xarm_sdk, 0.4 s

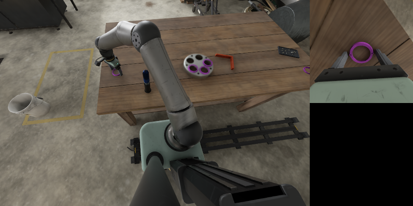R 564 361 12, 1 -1 -100, 69 72 0, 88. Base. Camera -9 142 632, 40 -5 -91, -13 -99 0
arm.set_servo_cartesian([563.8, 360.8, 12.1, -180.0, 0.4, 136.4])
arm.set_gripper_position(680)
base.move(0.0, 0.0, 0.0)

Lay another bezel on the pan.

arm.set_servo_cartesian([563.7, 360.7, 11.1, -180.0, 0.4, 136.4])
arm.set_gripper_position(657)
base.move(-0.1, -0.1, 0.0)
